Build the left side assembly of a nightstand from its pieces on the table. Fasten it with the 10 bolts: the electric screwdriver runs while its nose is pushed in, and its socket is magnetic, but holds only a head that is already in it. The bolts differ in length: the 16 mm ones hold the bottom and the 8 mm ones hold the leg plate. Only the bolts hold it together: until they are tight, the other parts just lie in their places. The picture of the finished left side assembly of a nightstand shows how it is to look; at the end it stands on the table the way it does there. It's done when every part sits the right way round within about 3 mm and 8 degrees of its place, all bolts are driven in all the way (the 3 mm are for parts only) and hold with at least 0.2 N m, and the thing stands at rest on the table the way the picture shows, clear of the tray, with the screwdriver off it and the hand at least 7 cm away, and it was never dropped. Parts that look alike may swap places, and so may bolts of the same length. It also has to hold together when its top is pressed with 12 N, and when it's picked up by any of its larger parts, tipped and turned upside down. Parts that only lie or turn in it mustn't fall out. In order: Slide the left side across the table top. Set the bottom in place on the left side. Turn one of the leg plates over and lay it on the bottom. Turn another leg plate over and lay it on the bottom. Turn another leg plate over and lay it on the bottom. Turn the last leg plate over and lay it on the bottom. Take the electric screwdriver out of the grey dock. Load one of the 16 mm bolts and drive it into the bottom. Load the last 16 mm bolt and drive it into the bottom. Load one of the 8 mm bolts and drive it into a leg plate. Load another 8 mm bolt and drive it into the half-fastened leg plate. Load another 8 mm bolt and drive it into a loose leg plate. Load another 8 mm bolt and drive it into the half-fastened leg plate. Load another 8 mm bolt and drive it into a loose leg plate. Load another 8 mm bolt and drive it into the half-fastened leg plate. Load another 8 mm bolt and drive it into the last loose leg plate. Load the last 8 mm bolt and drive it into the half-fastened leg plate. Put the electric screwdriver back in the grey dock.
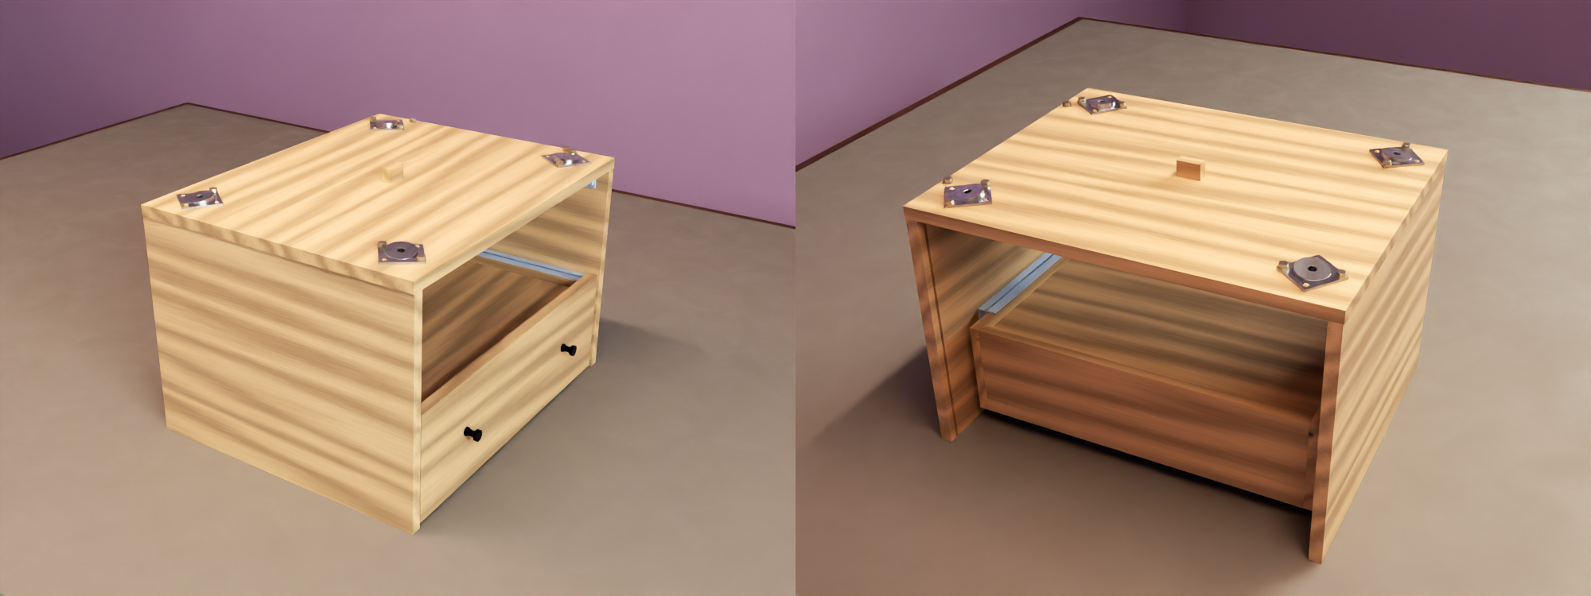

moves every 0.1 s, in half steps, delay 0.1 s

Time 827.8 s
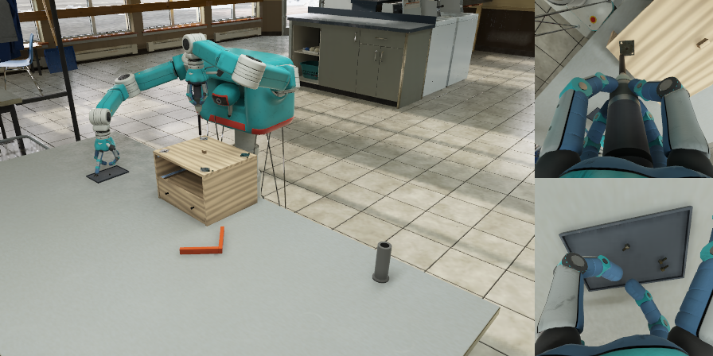C525 R330693699500600500401500514009t500489611i596500608m500511611r404500608e341625769 L434618679501600497576498435022t500515622i517500622m500480622r481500622e484579632

L501500502t499476483i465504472m496532478r537504470
L501500502t499476483i465504472m496532478r537504470
L501500502t499476484i465504473m496532478r537504471
L501500502t499476484i465504473m496532478r537504471
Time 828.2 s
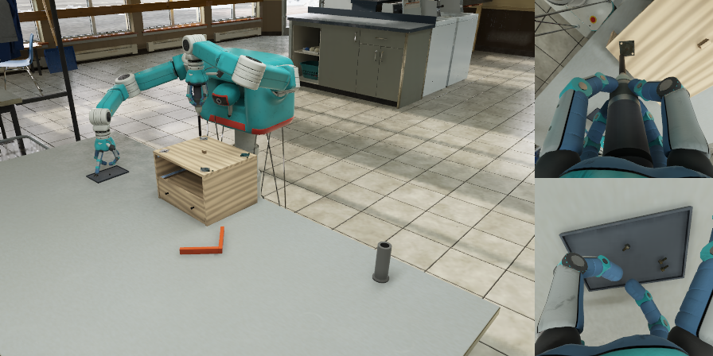C525 R330693699500600500401500514009t500489611i596500608m500511611r404500608e341625769 L434619679501600497576498435022t500515622i517500622m500480622r481500622e484580632

Lt499476484i465504473m496532478r537504471
Lt499476483i465504472m496532478r537504470
Lt499476483i465504472m496532478r537504470
Lt499476484i465504473m496532478r537504471
Lt499476484i465504473m496532478r537504471
Lt499476484i465504473m496532478r537504471
Lt499476484i465504473m496532478r537504471
L503500501t499476484i465504473m496532478r537504471
